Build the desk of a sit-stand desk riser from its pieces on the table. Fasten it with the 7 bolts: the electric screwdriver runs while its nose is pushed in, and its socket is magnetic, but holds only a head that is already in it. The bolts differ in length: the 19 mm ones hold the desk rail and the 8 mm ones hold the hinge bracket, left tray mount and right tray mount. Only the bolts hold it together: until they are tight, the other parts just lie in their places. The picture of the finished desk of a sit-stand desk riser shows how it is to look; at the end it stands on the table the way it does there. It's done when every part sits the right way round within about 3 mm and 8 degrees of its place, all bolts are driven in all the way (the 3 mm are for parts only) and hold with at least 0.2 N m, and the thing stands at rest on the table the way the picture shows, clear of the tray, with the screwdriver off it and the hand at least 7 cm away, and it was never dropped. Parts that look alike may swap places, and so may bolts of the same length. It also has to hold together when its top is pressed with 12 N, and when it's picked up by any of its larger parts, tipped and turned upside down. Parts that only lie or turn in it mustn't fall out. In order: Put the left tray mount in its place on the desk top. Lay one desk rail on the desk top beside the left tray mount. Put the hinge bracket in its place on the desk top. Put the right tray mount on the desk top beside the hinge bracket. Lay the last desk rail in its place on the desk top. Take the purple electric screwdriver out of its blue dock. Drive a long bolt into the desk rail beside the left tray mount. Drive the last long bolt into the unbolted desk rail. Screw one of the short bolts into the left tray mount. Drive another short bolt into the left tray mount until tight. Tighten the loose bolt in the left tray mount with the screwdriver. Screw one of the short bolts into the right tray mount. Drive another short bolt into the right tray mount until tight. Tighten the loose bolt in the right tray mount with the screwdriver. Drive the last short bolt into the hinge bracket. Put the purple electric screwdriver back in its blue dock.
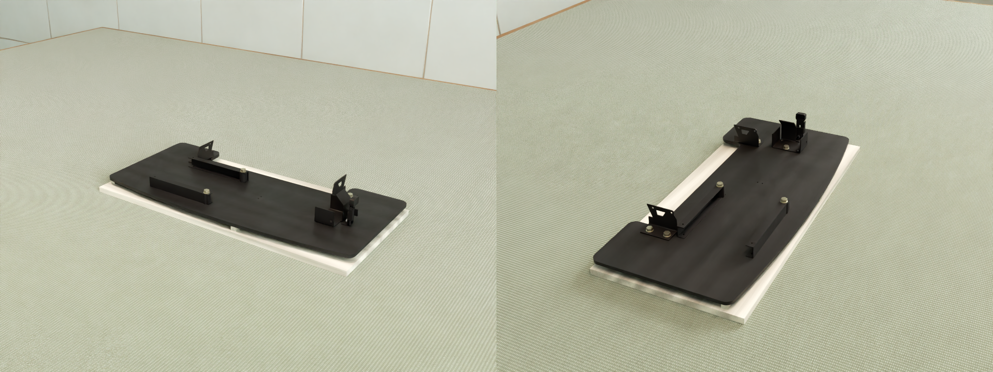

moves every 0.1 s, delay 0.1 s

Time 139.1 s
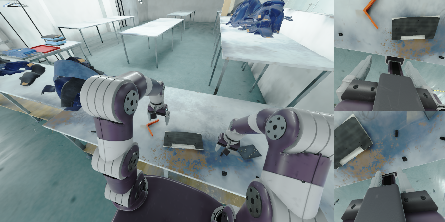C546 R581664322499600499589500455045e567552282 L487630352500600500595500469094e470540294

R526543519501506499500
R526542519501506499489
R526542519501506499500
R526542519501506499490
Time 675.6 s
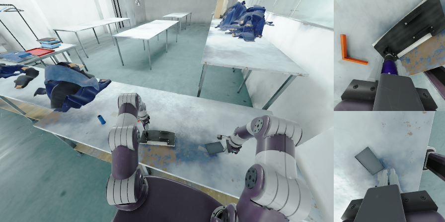C546 R600689331500600500480500402009e582574296 L454694389502600501559500419037e457585341

L500500499
L502499499500500501500
L504500499500500503500
L507501498500501505500
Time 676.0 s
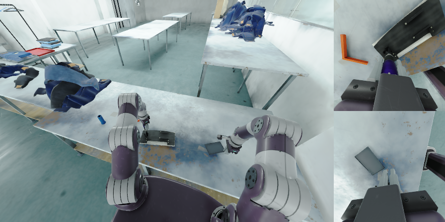C546 R600689331500600500480500402009e582574296 L455694389500600501559501420037e459585341

L509501498501501506500
L510501498500500506500
L510502499500500505500
L511502498500500506500
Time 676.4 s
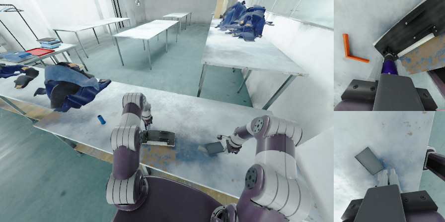C546 R600689331500600500480500402009e582574296 L458694388489599501559507420037e465585341

L512502498501500506500
L513502498501501506500
L513502499500501506500
L513503499500500507500
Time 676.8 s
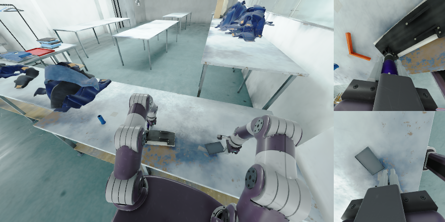C546 R600689331500600500480500402009e582574296 L463695388475597502557516419037e472587341

L513503498501500508500
L512503498501501508500
L511503498500500507500
L508501499500500505500
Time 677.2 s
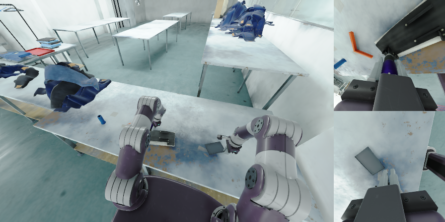C546 R600689331500600500480500402009e582574296 L467696388461592502554525419037e480591341

L505498499500500504500
L502496499
hold
hold
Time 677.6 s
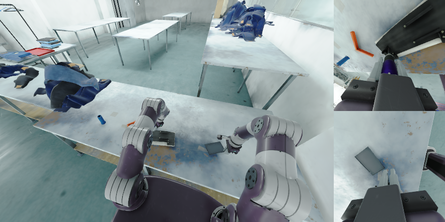C546 R600689331500600500480500402009e582574296 L469696388457590502553527420037e482592341

hold
hold
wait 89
L501493499
L503486499
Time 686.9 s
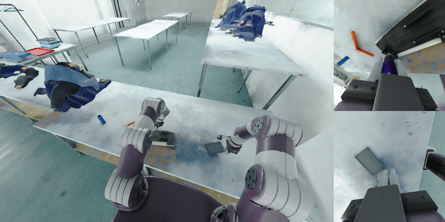C546 R600689331500600500480500402009e582574296 L469695388457590502553527420037e482592341

L503475497
L501465495
L499457493
L498453491
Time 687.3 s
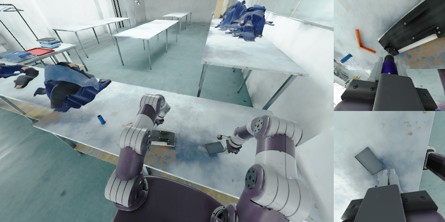C546 R600689331500600500480500402009e582574296 L470682386457590503553527420037e482581336

L498454491
L498458492
L498468494
L498479496
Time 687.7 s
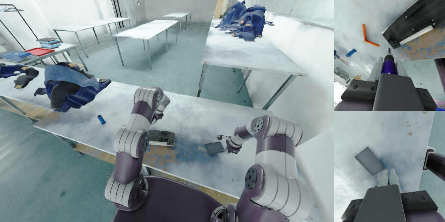C546 R600689331500600500480500402009e582574296 L469666384457590503553527420037e480569330

L499488497
hold
hold
hold
hold
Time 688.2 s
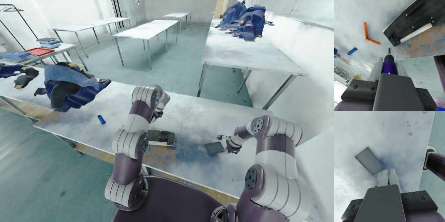C546 R600689331500600500480500402009e582574296 L469663383457590502553527420037e479568329

hold
B500503500
B500509500
B500517500
B500526500
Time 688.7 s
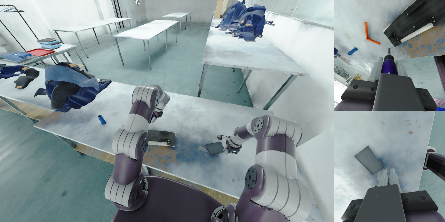C546 R599689331499600501480500402009e580574296 L468663383457590502553527420037e478568329

B500534500
B500541500
B500547500
B500553500
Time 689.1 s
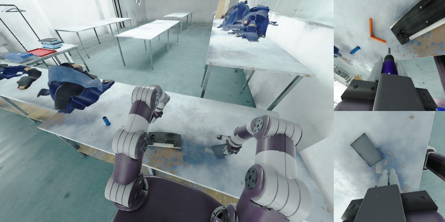C546 R600689331500600500480500402009e581574296 L469663383457590502553527420037e479568329

B500558500
B500563500
B500567501
B499570501
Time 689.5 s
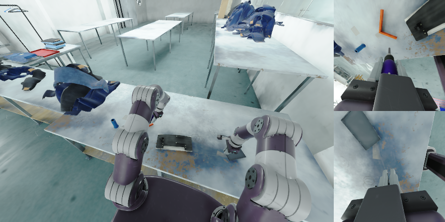C546 R600689331500600500480500402009e581574296 L469663383457590502553527420037e479568329

B499572500
B500573500
B500572500
B500572500
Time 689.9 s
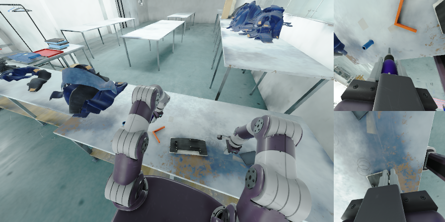C546 R600689331500600500480500402009e582574296 L469663383457590502553527420037e480568329

B500571500
B500568501
B500565501
B500560500
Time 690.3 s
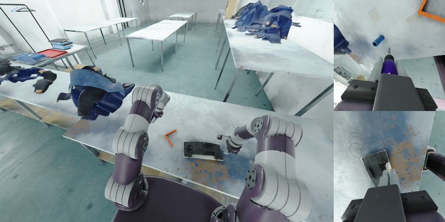C546 R600689331500600500480500402009e582574296 L469663383457590502553527420037e480568329

B500555500
R502500498500500500500 B500549500
B500543500
B500536500
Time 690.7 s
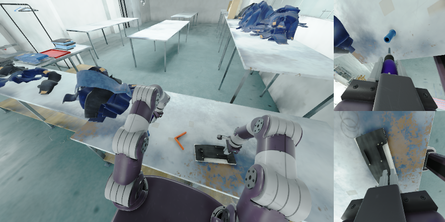C546 R601689331500600500480500402009e583574295 L469663383457590502553527420037e480568329

B500528500
B500521500
B500513500
hold
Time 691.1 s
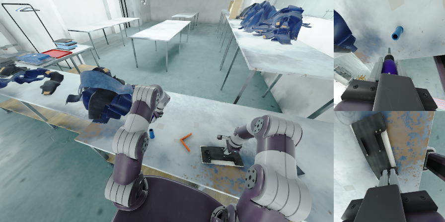C546 R601689331500600500480500402009e583574295 L470663383457590502553527420037e481568329

R501499499
hold
hold
hold
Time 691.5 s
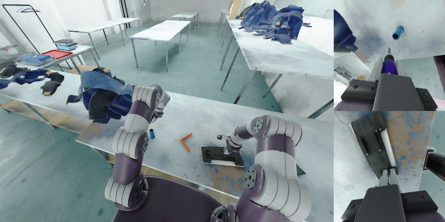C546 R600689331500600500480500402009e581574296 L469663383457590502553527420037e479568329

hold
hold
hold
hold
